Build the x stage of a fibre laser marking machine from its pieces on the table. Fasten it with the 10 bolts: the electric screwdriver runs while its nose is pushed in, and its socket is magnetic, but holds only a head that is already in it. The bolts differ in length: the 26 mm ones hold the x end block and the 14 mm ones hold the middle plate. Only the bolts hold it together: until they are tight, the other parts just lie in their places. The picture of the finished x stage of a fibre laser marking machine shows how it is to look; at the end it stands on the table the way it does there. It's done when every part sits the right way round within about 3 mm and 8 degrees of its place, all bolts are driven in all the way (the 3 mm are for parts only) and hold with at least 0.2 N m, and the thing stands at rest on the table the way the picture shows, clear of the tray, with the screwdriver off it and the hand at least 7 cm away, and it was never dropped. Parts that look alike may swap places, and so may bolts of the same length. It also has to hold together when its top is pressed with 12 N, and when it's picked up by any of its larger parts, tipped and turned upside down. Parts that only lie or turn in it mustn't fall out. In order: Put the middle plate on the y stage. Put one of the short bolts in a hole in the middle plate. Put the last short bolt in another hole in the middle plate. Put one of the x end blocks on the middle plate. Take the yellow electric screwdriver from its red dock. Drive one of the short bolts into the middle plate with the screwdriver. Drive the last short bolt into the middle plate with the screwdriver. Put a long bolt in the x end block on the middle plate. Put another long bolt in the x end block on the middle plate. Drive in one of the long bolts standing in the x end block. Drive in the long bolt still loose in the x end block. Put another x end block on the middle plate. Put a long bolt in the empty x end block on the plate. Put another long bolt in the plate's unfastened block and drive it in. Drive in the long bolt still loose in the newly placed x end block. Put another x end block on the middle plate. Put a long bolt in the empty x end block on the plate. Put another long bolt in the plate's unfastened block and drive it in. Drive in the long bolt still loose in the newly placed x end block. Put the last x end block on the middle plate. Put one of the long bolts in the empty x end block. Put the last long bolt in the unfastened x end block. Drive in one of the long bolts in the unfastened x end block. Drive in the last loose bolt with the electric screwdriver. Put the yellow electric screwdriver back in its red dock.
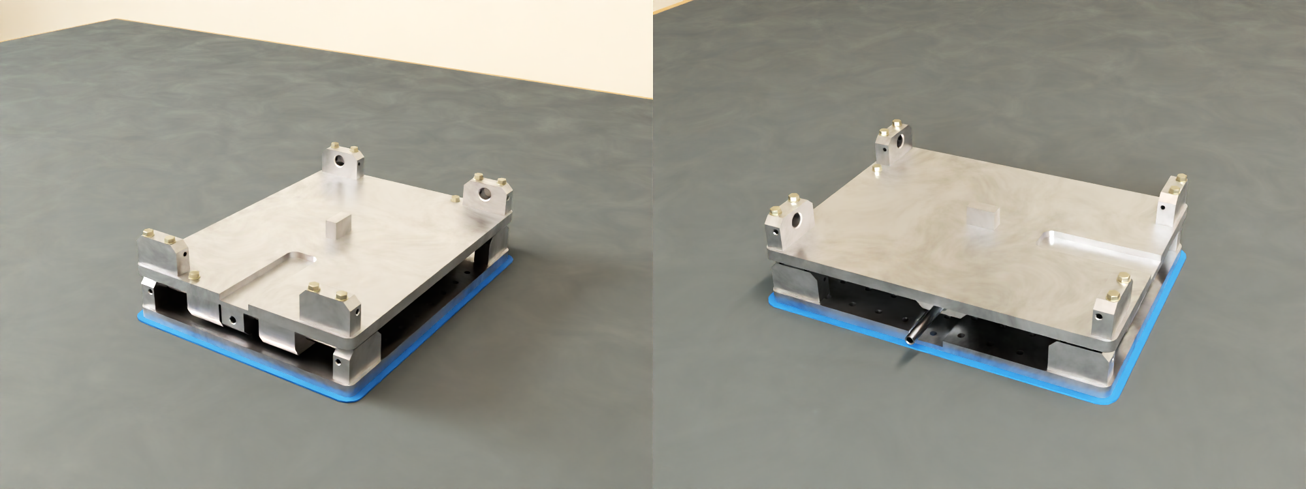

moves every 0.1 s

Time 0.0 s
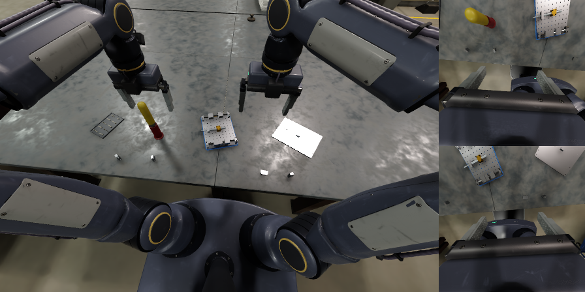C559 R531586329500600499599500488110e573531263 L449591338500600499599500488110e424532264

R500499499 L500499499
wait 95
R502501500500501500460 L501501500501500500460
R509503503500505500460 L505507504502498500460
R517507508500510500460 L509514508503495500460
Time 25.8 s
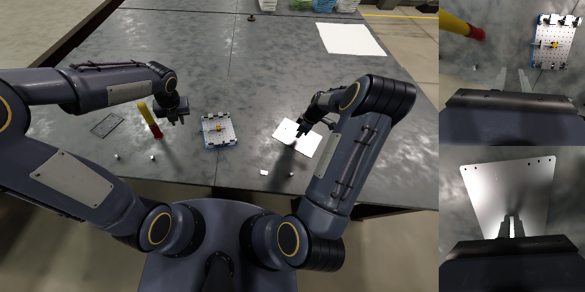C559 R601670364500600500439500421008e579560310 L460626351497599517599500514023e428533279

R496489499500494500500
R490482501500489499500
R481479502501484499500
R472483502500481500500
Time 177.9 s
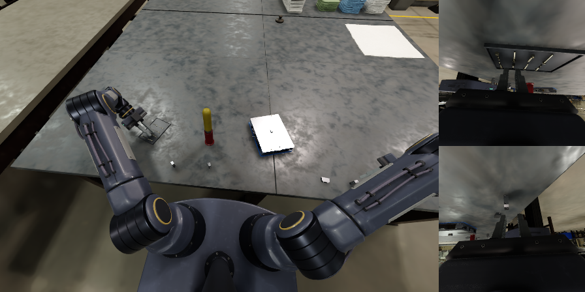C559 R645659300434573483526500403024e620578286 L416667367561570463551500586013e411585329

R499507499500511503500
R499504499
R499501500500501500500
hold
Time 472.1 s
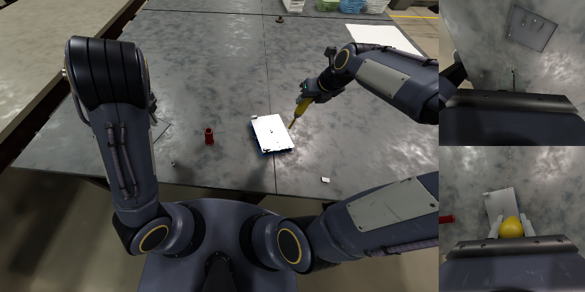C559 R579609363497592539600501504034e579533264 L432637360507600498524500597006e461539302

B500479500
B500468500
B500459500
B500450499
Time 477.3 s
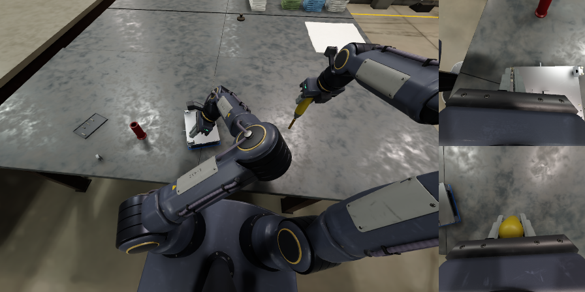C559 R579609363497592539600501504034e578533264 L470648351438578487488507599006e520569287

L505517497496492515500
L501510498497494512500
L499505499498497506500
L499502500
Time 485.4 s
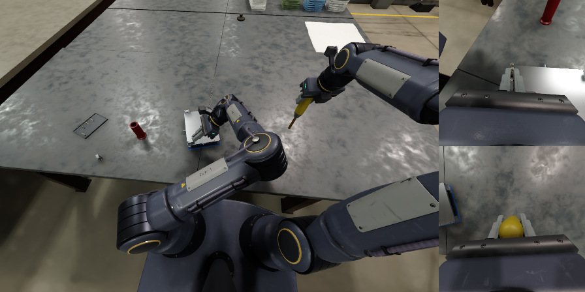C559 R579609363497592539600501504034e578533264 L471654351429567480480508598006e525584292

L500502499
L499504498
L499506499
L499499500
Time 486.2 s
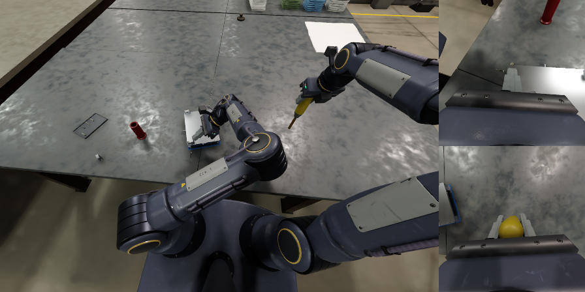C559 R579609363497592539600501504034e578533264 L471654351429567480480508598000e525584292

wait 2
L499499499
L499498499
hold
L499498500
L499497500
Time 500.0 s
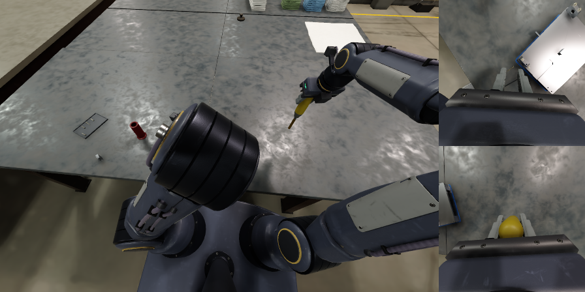C559 R579609363497592539600501504034e578533265 L468649339470592526565499576024e496540269

L499499499
hold
hold
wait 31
L499501499500501499489
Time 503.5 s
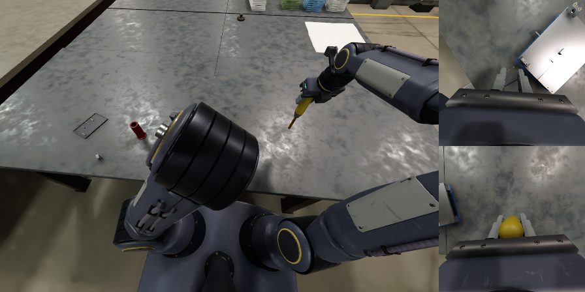C559 R579609363497592539600501504034e578533265 L467649339469592526565500576024e496540269

L499505501499504498500
L499509502498508497500
L499511502496513496500
L499511501495515495500
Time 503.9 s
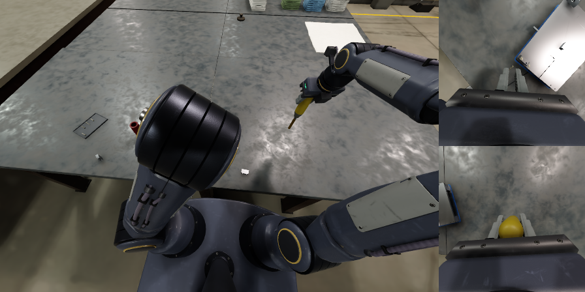C559 R579609363497592539600501504034e578533265 L467652340476594526573500568013e490537275

L498511501494516495500
L499511501494516496500
L499511501494517496500
L499511501494516496500
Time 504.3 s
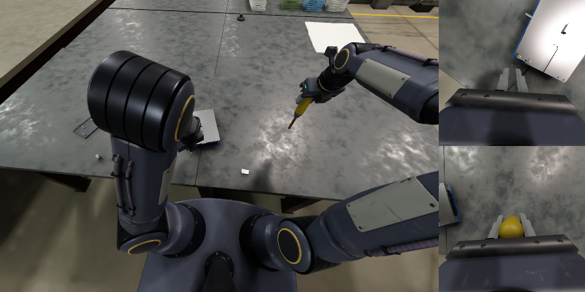C559 R579609363497592539600501504034e578533264 L467657341487597521587501549013e477535285

L499510501494516496500
L499510501494516497500
L499511500493516497500
L499512500493516498500
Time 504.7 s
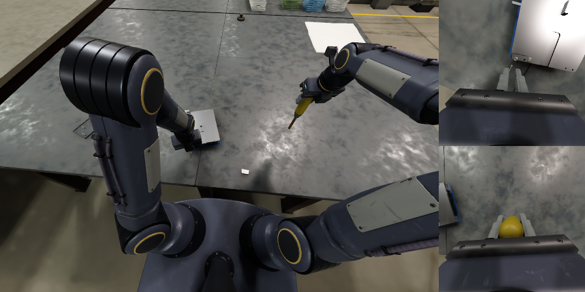C559 R579609363497592539600501504034e578533264 L467662341496599514596500527013e466536295

L499511500493516498500
L500511499493516499500
L500510499493516499500
L500508499493515499500
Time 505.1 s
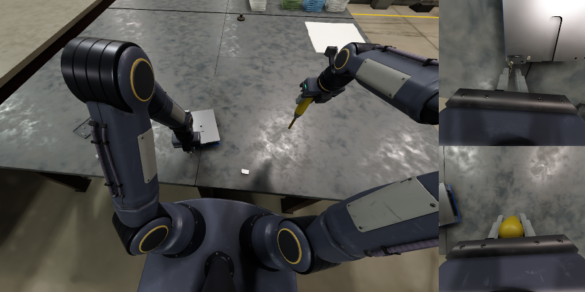C559 R579609363497592539600501504034e578533264 L467667341500600504600500504013e460539303

L499505499496509500500
L499502499499503500500
hold
hold
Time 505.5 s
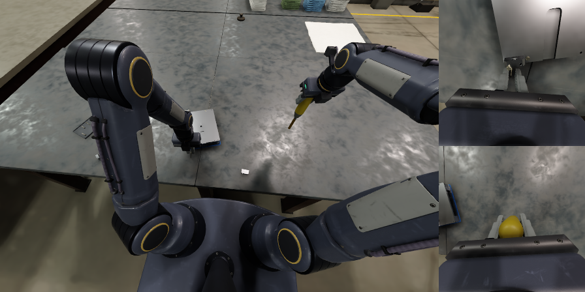C559 R579609363497592539600501504034e578533264 L467668341500600500600500496013e459540305

L500500499
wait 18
L499503499
L499508499
L499509498
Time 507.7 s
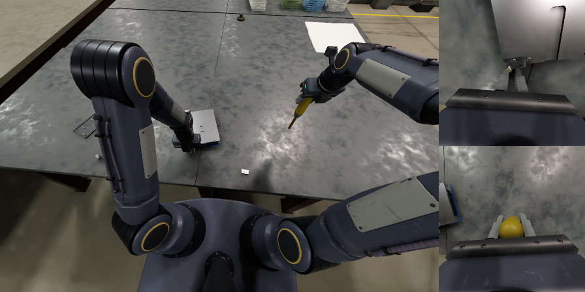C559 R579609363497592539600501504034e578533264 L467670341500600500600500496013e459541307

L499507499
L499505499
L500503499
L500501499
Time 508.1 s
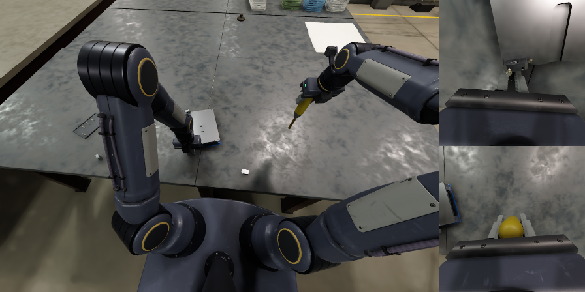C559 R579609363497592539600501504034e578533264 L467672341500600500600500496013e460543309

L500501499500499500487
hold
L500501499500500500500
hold
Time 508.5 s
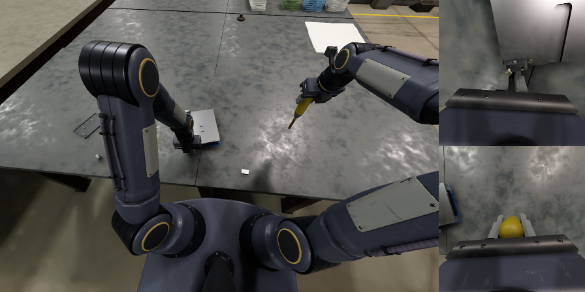C559 R579609363497592539600501504034e578533264 L467672341500600500600500496006e460543309

hold
hold
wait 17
L499500499
L498493499
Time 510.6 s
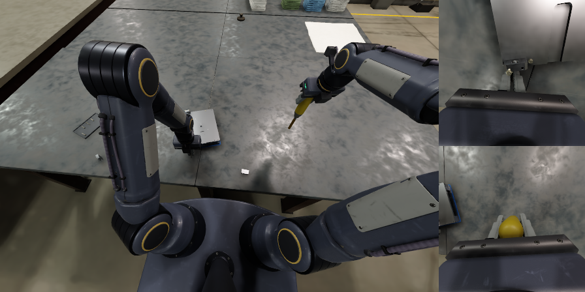C559 R579609363497592539600501504034e578533264 L467672341500600500600500496006e460543308

L495485499500501500500
L483482499500502501500
L469485499500502501500
L460491498500502502500
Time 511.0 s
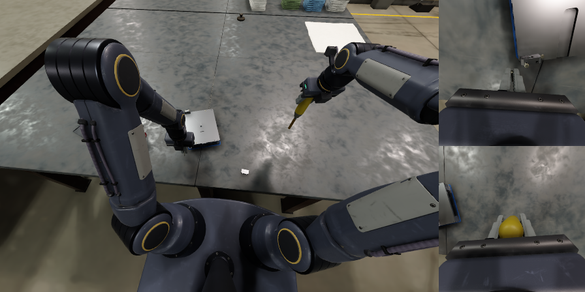C559 R579609363497592539600501504034e578533264 L458666341499600500600501494006e454539304

L457495498500502502500
L458499497500502502500
L458502497500502502500
L463506496500502502500
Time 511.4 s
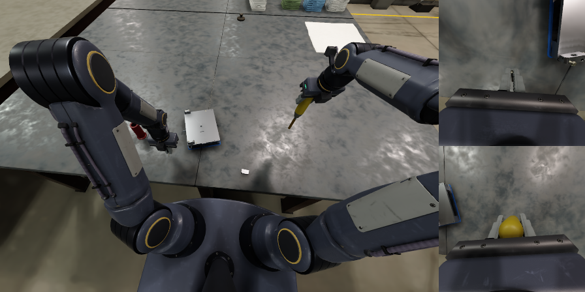C559 R579609363497592539600501504034e578533264 L440666340497600500600503491006e445539302

L470510496500503501500
L482511496501502501500
L493510498501502502500
L499506499
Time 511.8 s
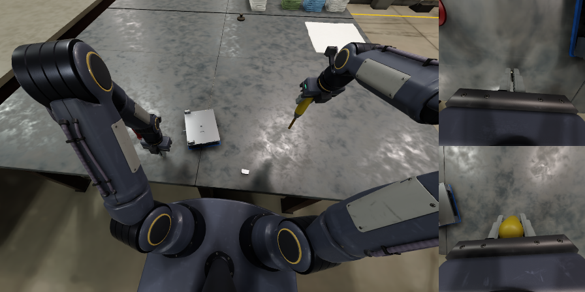C559 R579609363497592539600501504034e578533264 L434671339495600501599505487006e441541305

L500504499
hold
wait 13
L500500499500501500500
L500501498
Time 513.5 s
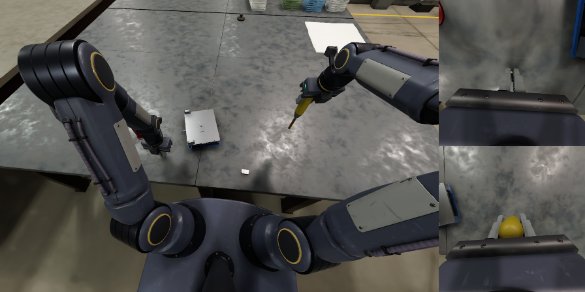C559 R579609363497592539600501504034e578533264 L434671339495600501599505487006e442542306

L500502498
L500503499
hold
L499501499
hold
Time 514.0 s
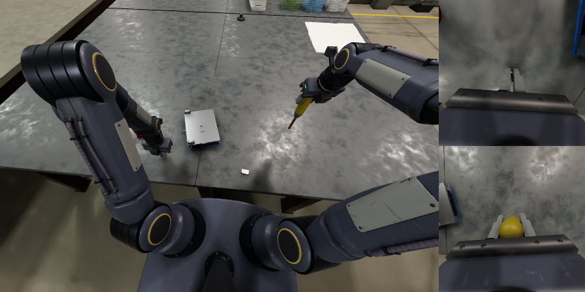C559 R579609363497592539600501504034e578533264 L434672339495600501599505486006e442542307

hold
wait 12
L499501499500500501514
L499501499500500501507
hold
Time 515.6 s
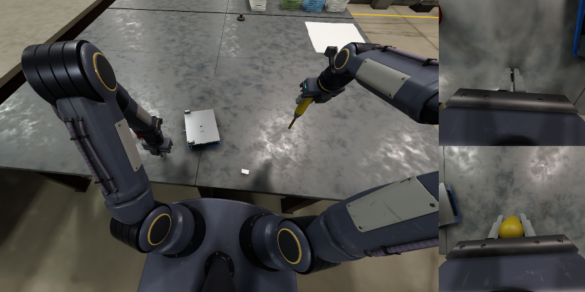C559 R579609363497592539600501504034e578533264 L434672339494600501599506486006e442542307

hold
hold
hold
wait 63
L501500499
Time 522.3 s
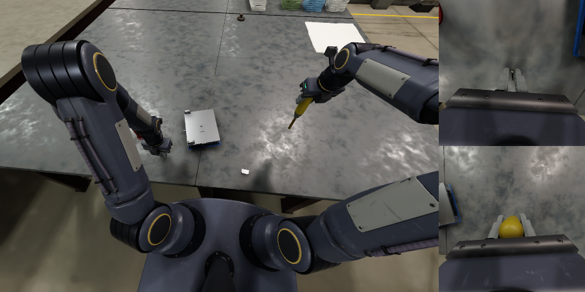C559 R579609363497592539600501504034e578533264 L434672339494600501599506487012e442542307

L501499500
L500497500497500500500
L500495500493499500500
L500495499489499500500
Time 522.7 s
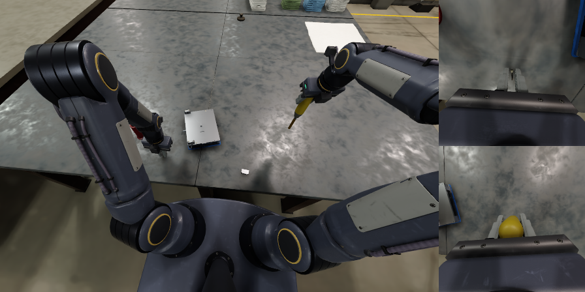C559 R579609363497592539600501504034e578533264 L434671339494600494599505487013e442542308

L500495499485498501500
L499495499483498501500e511512518
L500495500482498501500
L500495499482498501500
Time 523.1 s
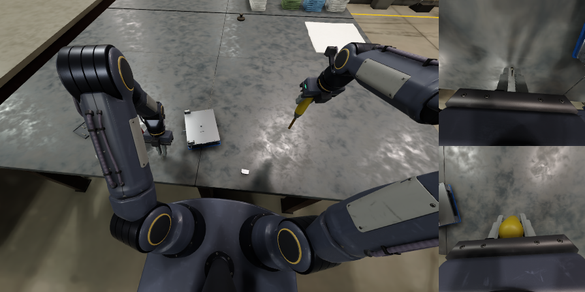C559 R579609363497592539600501504034e578533264 L434669339493595470599504489013e446547314

L500495499482497500500
L499495498481497500500
L499495498481498500500
L500495498482498500500
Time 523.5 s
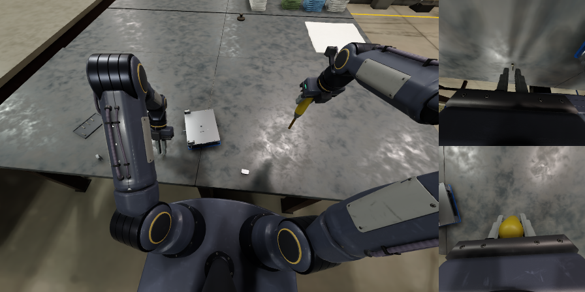C559 R579609362497592539600501504034e578533264 L434667339494583445600501491013e448555323

L500495498482497500500
L500497498482497500500
L500500498482497500500
L500502498482497500500
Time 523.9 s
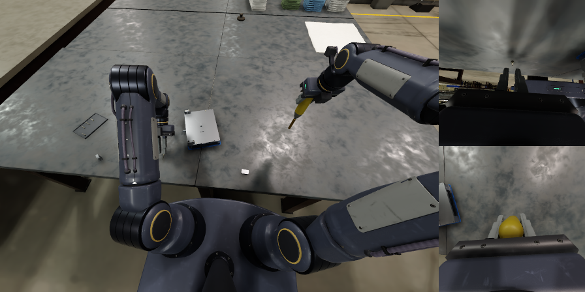C559 R579609362497592539600501504034e578533264 L434666338497566425600500496013e449567331

L499504498482497500500
L500504499486498500500
L500504499
L500502499
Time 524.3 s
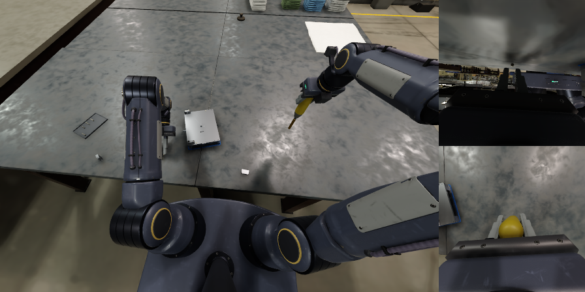C559 R579609362497592539600501504034e578533264 L434668338499553415600499498013e448578337

hold
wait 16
L499500499
L499503499
L500505498
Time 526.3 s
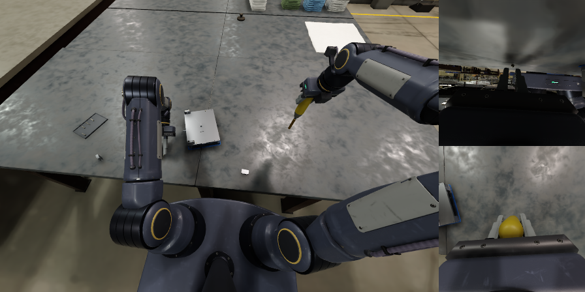C559 R579609362497592539600501504034e578533264 L434668338499553415600500498013e448579338

L500505498
L500503498
L500502499
L500501499500500500487
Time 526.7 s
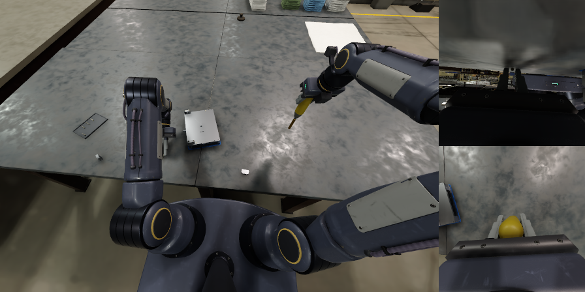C559 R579609362497592539600501504034e578533264 L434670338499553415600500498013e448580338

hold
hold
hold
hold
